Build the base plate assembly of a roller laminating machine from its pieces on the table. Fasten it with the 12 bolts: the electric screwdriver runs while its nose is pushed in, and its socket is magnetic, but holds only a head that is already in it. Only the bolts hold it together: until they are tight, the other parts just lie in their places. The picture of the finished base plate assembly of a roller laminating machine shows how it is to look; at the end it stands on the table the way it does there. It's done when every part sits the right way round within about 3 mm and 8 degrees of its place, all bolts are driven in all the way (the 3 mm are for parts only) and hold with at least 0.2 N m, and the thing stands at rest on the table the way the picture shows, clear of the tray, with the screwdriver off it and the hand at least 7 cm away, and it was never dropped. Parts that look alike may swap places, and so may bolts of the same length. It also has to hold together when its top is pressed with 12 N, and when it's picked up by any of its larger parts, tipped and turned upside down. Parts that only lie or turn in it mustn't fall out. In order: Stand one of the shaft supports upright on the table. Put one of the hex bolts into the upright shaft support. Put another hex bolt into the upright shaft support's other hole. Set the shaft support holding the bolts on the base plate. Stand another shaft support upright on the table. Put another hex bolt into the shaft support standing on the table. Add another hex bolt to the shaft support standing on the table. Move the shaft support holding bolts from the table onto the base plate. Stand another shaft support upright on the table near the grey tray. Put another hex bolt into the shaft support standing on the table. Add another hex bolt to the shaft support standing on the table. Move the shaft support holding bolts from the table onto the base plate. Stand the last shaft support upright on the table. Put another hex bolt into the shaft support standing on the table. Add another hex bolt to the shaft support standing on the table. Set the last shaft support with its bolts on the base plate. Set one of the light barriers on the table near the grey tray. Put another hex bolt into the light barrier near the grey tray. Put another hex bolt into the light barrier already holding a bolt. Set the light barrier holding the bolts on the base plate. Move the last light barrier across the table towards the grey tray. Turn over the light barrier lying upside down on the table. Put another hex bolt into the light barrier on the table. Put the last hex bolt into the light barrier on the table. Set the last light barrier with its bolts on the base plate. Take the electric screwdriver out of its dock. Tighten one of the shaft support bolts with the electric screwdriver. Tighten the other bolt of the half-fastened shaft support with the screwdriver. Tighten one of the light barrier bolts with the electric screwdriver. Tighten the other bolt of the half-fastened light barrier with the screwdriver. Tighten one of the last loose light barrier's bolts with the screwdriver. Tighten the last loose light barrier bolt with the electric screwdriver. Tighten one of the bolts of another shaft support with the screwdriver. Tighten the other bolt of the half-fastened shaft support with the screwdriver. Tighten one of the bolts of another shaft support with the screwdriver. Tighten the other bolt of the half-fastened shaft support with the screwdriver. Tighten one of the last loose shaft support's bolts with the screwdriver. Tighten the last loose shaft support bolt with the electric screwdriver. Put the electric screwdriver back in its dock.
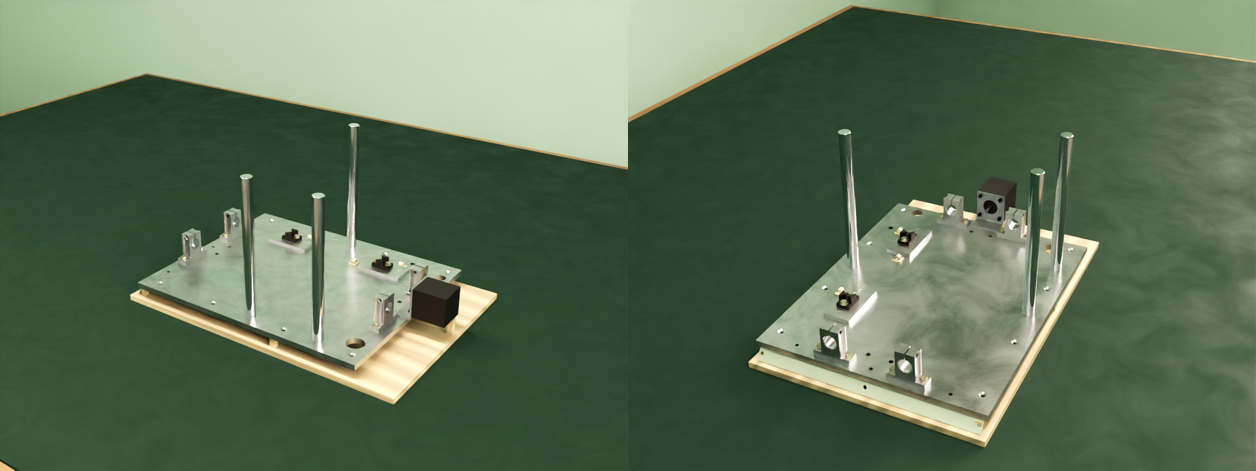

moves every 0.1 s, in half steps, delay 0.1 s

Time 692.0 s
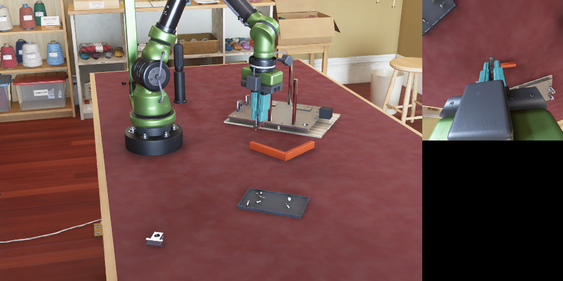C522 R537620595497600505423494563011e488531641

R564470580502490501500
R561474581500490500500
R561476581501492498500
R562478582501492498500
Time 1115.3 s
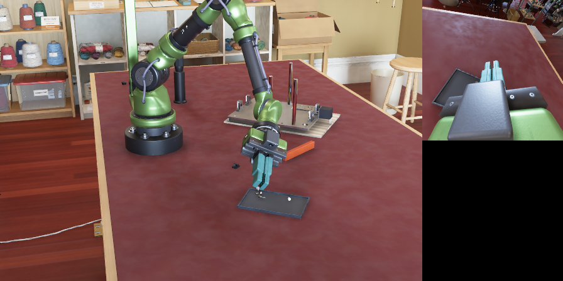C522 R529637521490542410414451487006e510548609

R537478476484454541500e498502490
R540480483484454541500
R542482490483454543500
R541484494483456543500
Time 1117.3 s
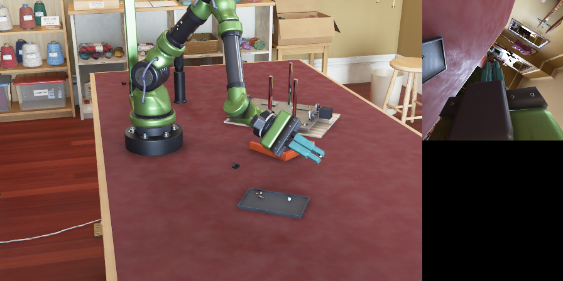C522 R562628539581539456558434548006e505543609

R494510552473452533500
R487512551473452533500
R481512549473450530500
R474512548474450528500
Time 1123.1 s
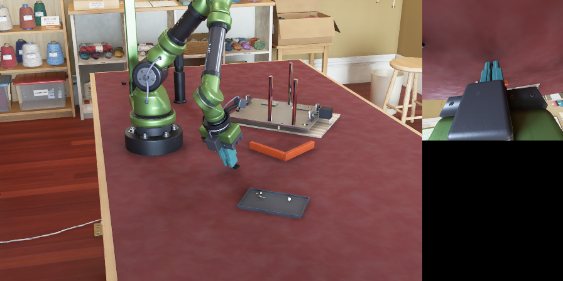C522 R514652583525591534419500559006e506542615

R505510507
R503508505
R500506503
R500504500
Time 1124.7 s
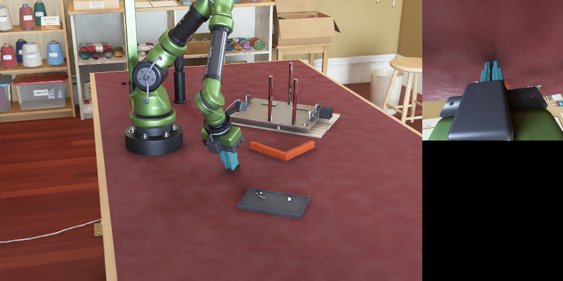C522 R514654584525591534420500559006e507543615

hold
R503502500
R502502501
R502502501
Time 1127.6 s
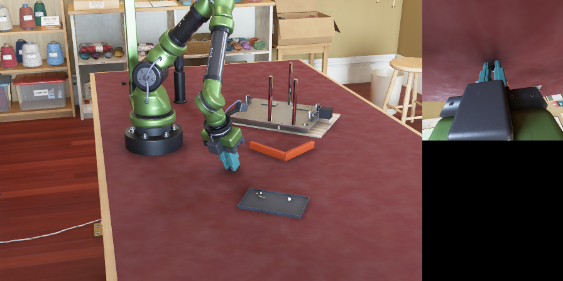C522 R515654584525591534420500559012e508544615

hold
hold
hold
hold
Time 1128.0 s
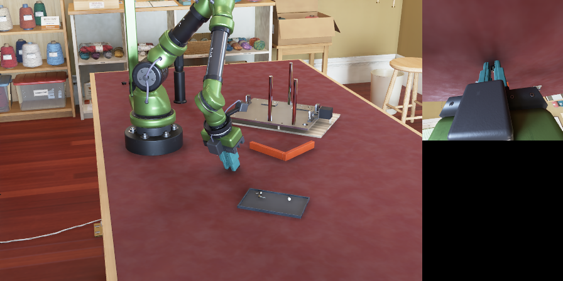C522 R515654584525591534420500559012e508544615

hold
hold
hold
hold
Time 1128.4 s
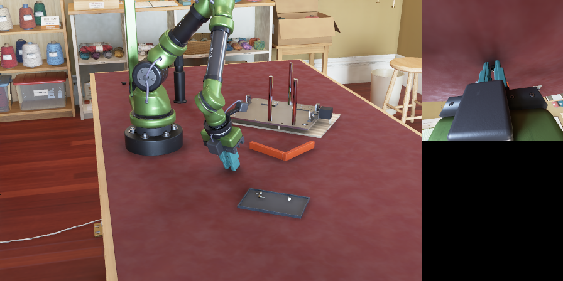C522 R515654584525591534420500559012e508544615

hold
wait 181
R498498499
R498494499
R497486497
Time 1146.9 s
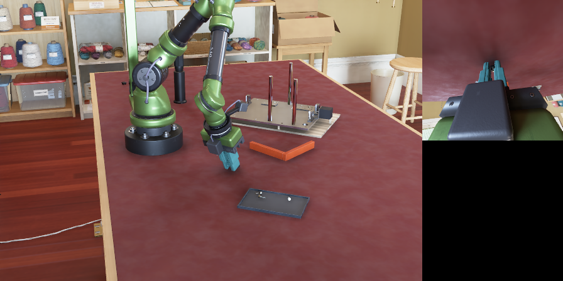C522 R514653584525591534420500559012e507543615

R497480495500502500503
R499472492500504500500e487488510
R502468488502510501500
R507468482503522503500
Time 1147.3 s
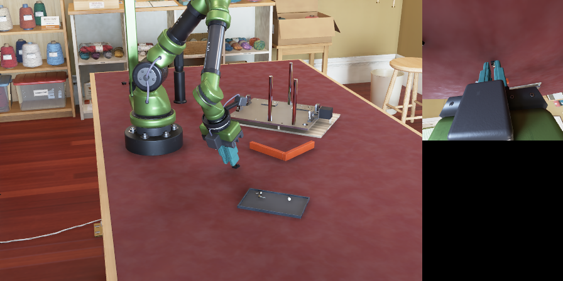C522 R514648582526591534422499562013e504541617

R512474476505534504503
R521480471505546507496
R528488469506556508500
R529492467508560509500
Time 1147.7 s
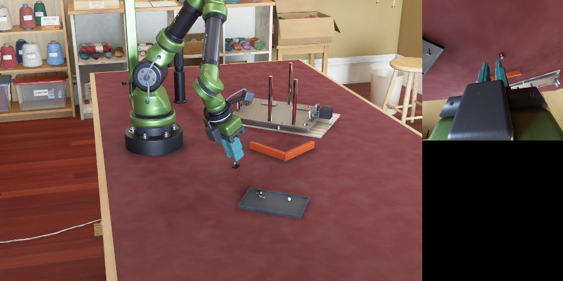C522 R519644575532591526451492587015e502539618

R529494467508560509505
R528496466508562512500
R526498465508562512500e518510510
R526498465508562512500
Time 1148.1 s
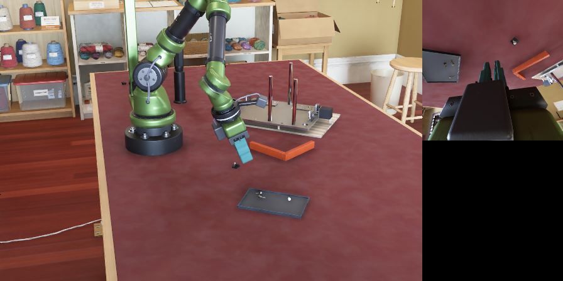C522 R524643569534592518489485598011e505540619

R529500467508562512500
R529502467508562512500
R529504467507560513500
R527506467509560515500
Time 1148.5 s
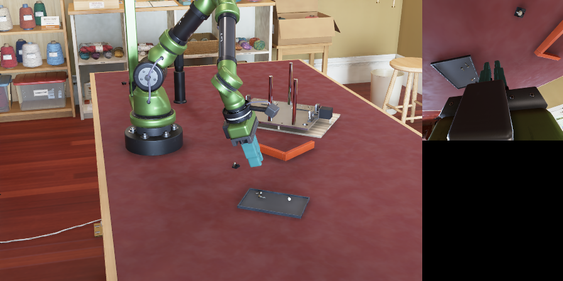C522 R530643562531595508535481592011e509544620

R527506467509562515500
R527506467509562515500
R525504469509562515500
R525506469507560516500
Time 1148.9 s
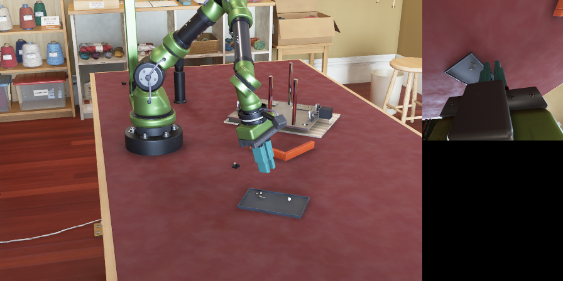C522 R536644554521598502577483561011e515549621

R528506469506560515500
R528508469505560517500
R527510470506560518500
R526512472506556515500
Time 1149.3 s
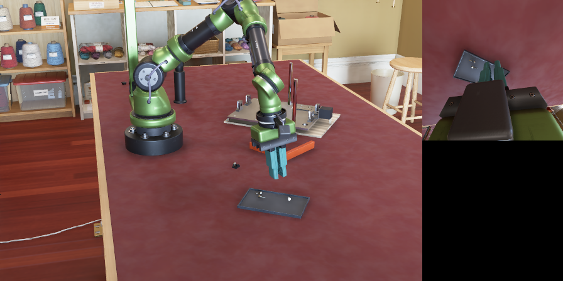C522 R542646548509600499596491527011e522558619

R522514476504550514500
R517514483504540511500
R514512489502530507500
R509510492499516504500
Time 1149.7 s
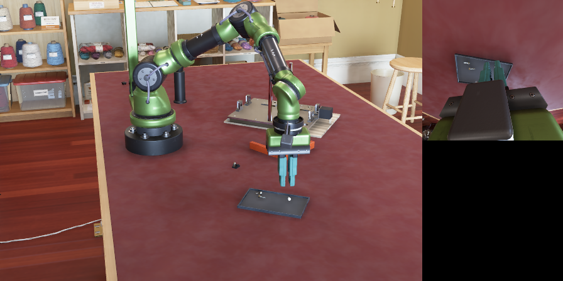C522 R546649544501600500600499497011e525565614

R504508495500506503500
R501504498
hold
hold
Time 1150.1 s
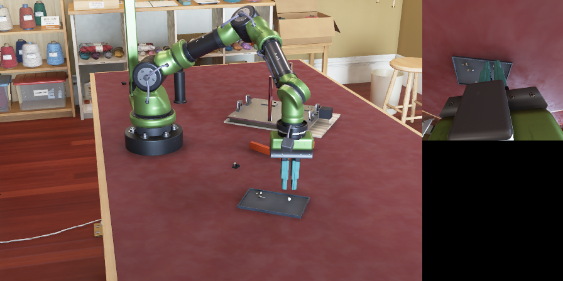C522 R546650544500600500600500495011e526566614

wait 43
R500502497500500497500
R501504493499500494500
R500508487499500492500
R500512482499498489500
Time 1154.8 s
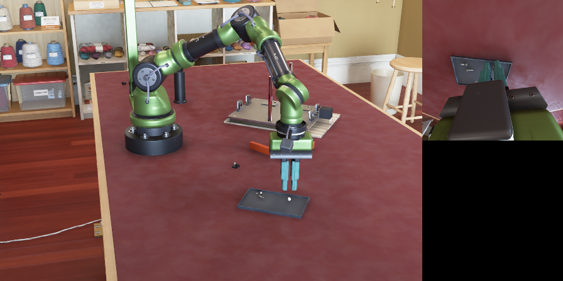C522 R546650543502600500600498495011e525566613

R498514480499498489500
R499514486499498492500
R498514493499500494500
R500512497500500497500
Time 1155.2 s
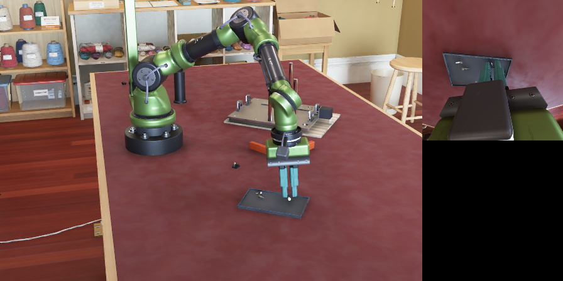C522 R546654539510600499599490496011e525566610

R500508500
R500506500
hold
hold
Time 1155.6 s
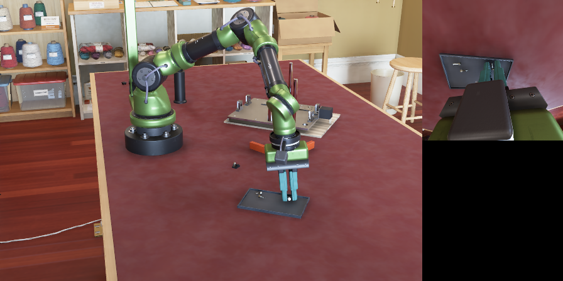C522 R546655539510599499599490496011e525567609

R500502500500500500497
hold
R500500500500500500507
hold
R502500501500500500507
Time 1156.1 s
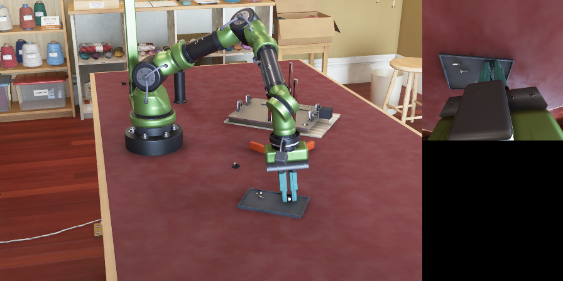C522 R546655539510599499599490496007e525567609

R500500500500500500507
hold
R500500500
R500500500500500500507
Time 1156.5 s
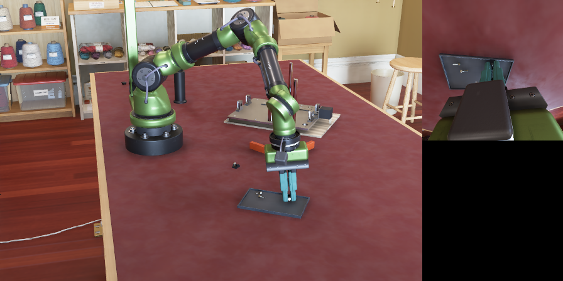C522 R546655539510599499599490496007e525567609

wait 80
R500498500
R500494500
R500488500
R500482503500502500500
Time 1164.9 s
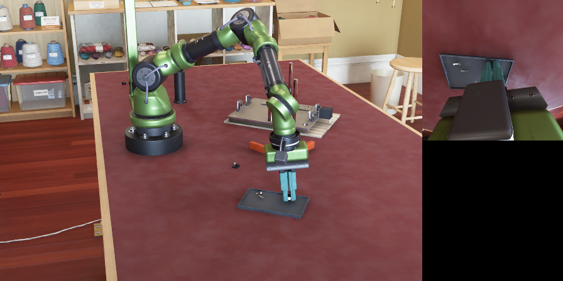C522 R546654539510599499599490496006e525566610

R498476512500510500500
R494472523502518501500
R486472543503530503500
R480474559503540505500
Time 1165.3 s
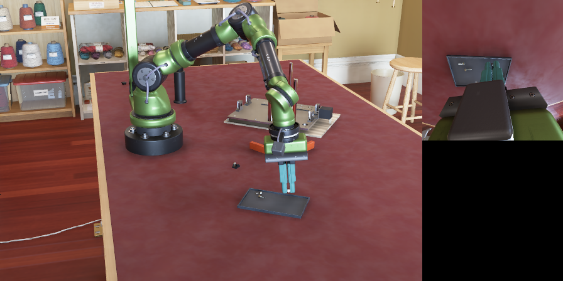C522 R544648544509600499598491483006e523562615

R477482572503550505500
R474490579503558505500
R471500583505560504500
R473508584506560505500
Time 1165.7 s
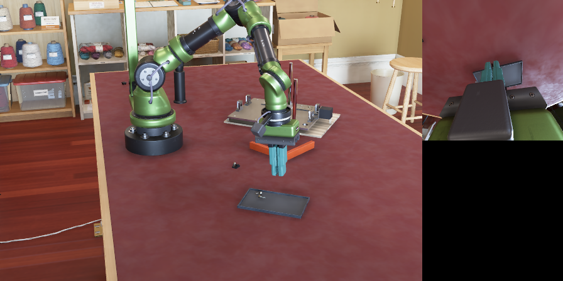C522 R540646559506600497586494450006e521556631

R473516584505560507500
R473522581505558507500
R476528571505550504500
R480530559503542503500
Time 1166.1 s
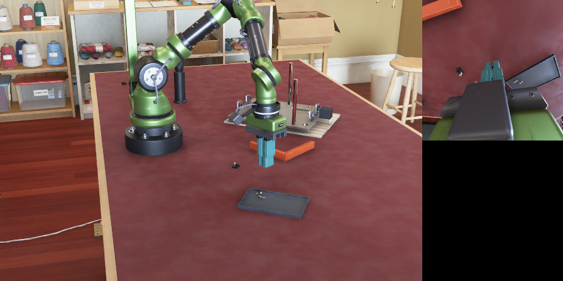C522 R534649576502600499558498418006e518554644

R487528541502530504500
R493526525503518503500e506516518
R496518512502510501500
R498512506
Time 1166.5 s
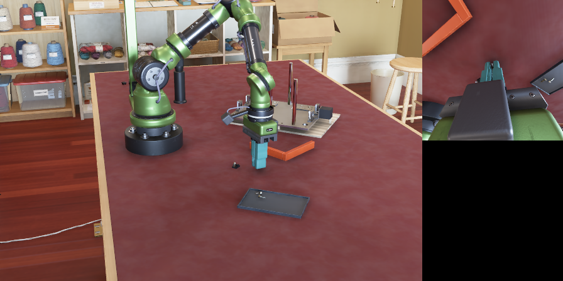C522 R531655584500600500540500409006e519557648

hold
hold
hold
hold
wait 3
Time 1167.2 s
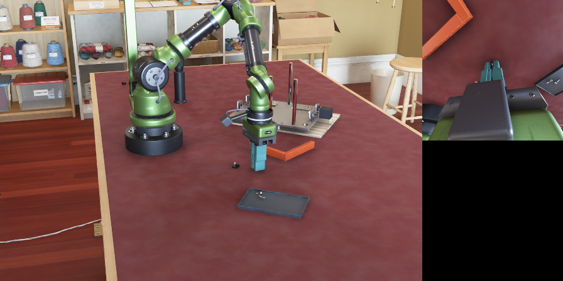C522 R531656584499600500540500408007e519557648

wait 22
R500502500500500500514
R500502500500500500505
hold
hold
hold
hold
R500500500500500497500
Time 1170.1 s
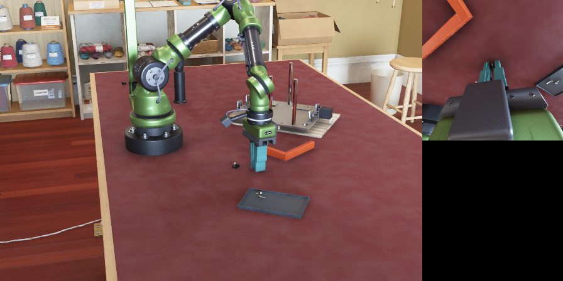C522 R531656584499600500540500408012e519557648

R503498500502500491500
R504498501508500484500
R503496503513500472500
R502496501516500464500
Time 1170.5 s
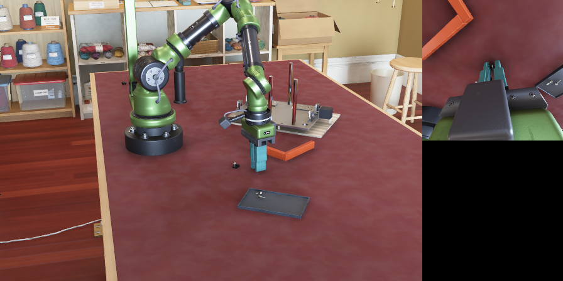C522 R532656584512599505540500408012e517553643

R502496501517500460500
R503496503519500458500
R503496503519500458500
R503496503517500460500
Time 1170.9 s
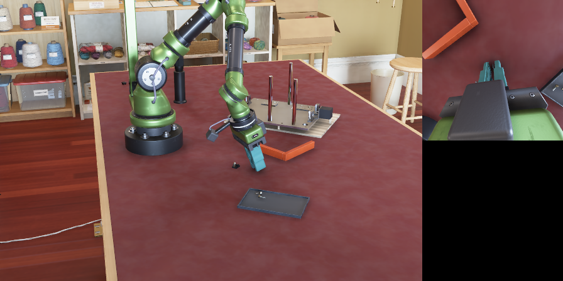C522 R532655585541589518540501408012e513547627

R501498498516500461500e498508423
R498498499515500463500
R498500499514500467500
R500500500513500472500
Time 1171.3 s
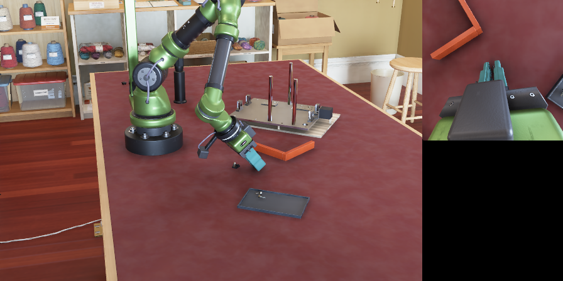C522 R532654585562574527540500408012e512549610

R498500499511500478500
R498502499507500485500
R498502499504500493500
R500502500501500498497
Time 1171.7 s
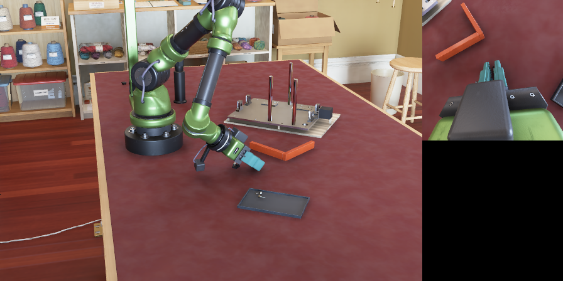C522 R532654585572562531540500408011e511552601

hold
hold
R501502498499500502507
R500502500499500502497
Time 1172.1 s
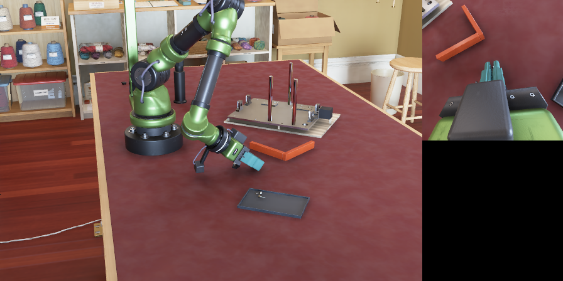C522 R532653585573561531540500408007e510552601

hold
R500502500502500501497
hold
hold
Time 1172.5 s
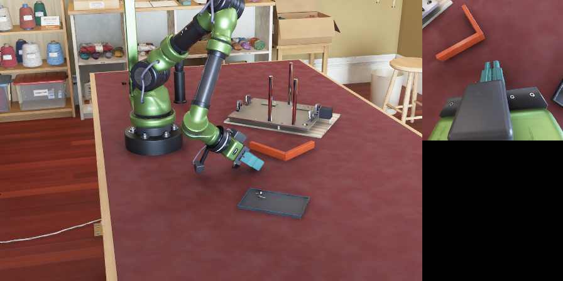C522 R532653585573561532540500408006e510552601

hold
hold
hold
hold
hold
hold
hold
hold
hold
hold
hold
hold
hold
hold
hold
hold
hold
hold
hold
hold
hold
hold
hold
hold
R500502500499500502500
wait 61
R498498499
R500492500
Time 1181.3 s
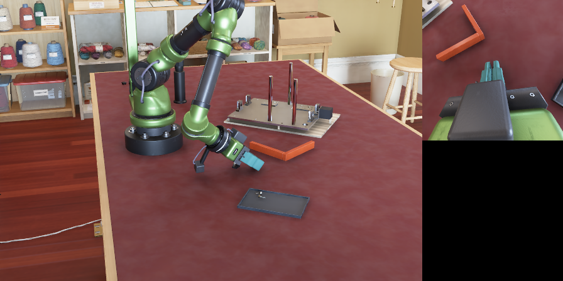C522 R532653584572561531540500408006e510552601

R500484503500498503500
R498474509501496506500
R495462519504494511500
R492452532505488519500e474454567
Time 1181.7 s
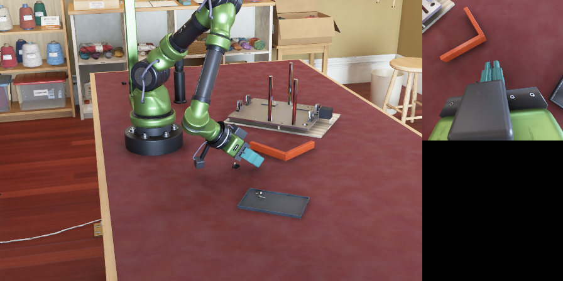C522 R532648586569564534542503409006e507546607

R485450544505482532500
R475450552503478541500
R470454553498478547500
R467462543490476551500
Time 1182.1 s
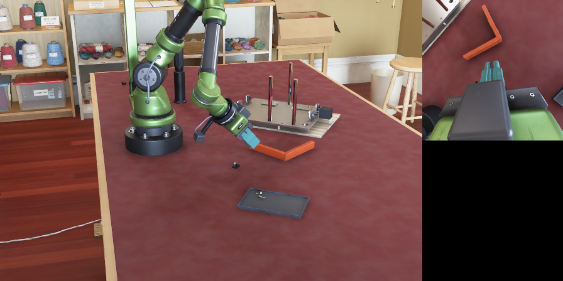C522 R527637597543580543552517416006e497535625

R466472529481476552500e459480575
R468484518474478551500
R472494506466478547500
R479504494459476541500
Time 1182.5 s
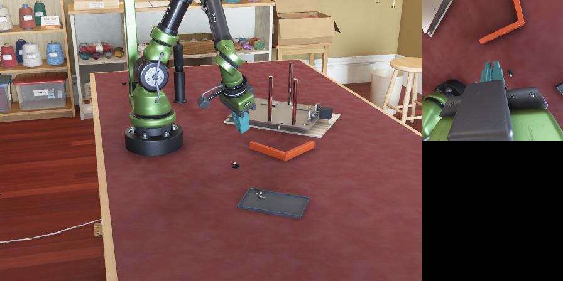C522 R521633601508594533557522421006e492533640

R487516487455474536500
R495526481453474529500
R503538477451472525500
R508548478455472520500
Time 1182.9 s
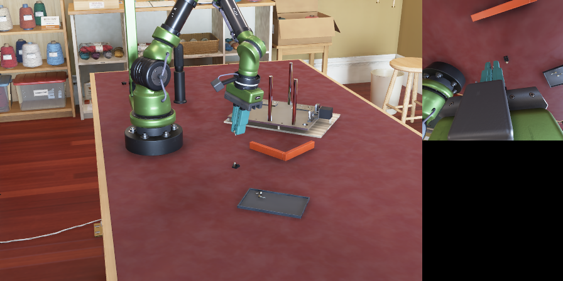C522 R519638596479598493569510428006e499542659

R510552482462474515500
R509548486471478510500
R508540491481484505500
R505528494490490502500
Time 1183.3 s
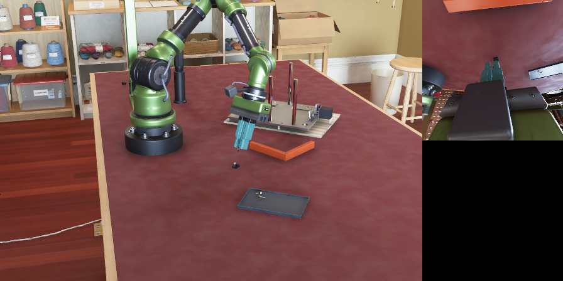C522 R520648593474592470579502438006e505555670

R503516500496496502500
R502508501
hold
hold
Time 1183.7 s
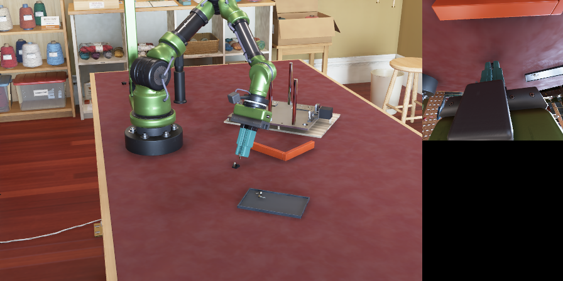C522 R521651593474590466580501441006e506557671

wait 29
R498500499
R498502496
R497504495
R494506492
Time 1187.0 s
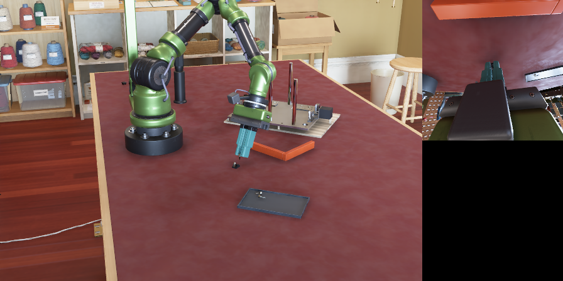C522 R521651592474590466580501440006e507557670

R492508491498502499500
R494508492
R495508493
R498508496
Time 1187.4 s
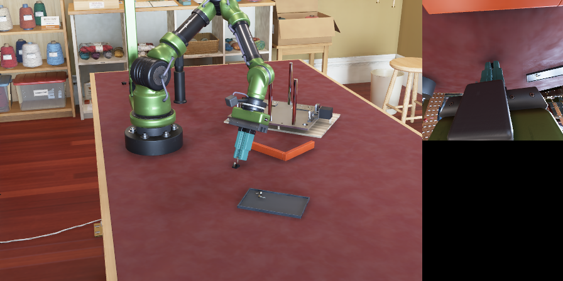C522 R519653591474590466580500440006e508557669

hold
R502502501
R500502503
R499502502
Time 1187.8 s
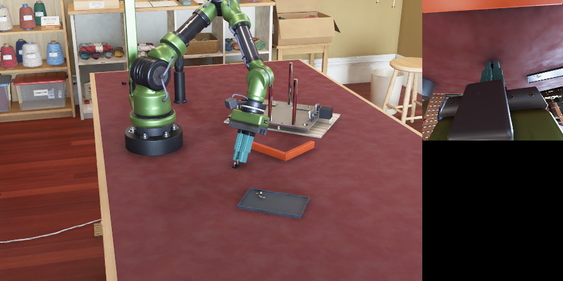C522 R519654591474590466580500440006e509558669

hold
R498500499
R500500497
hold
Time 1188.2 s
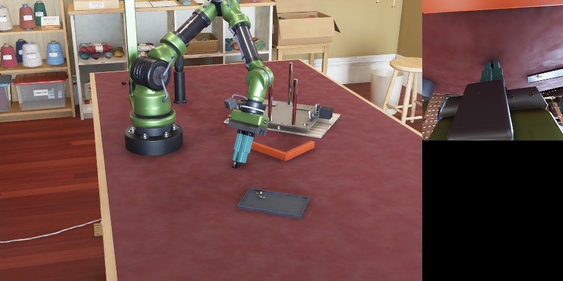C522 R519654591474590466580500440006e509558669

R503500497
hold
hold
R502500501
R502500504
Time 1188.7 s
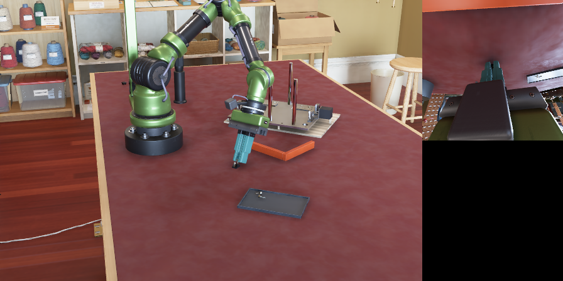C522 R519654590474590466580500440006e509558669

R500502503
R499502502
R498504499
R498504499
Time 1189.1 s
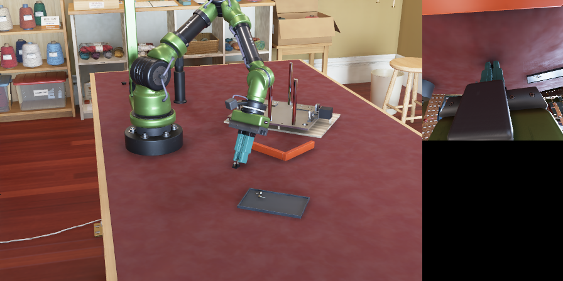C522 R519654591474590466580500440006e509558669

hold
hold
hold
hold
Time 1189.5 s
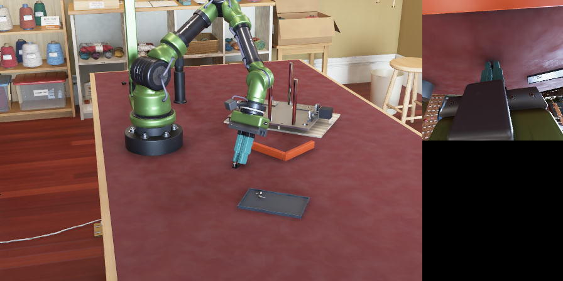C522 R519655591474590466580500440006e509558669

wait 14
R500500500500500500506
hold
hold
hold
hold
hold
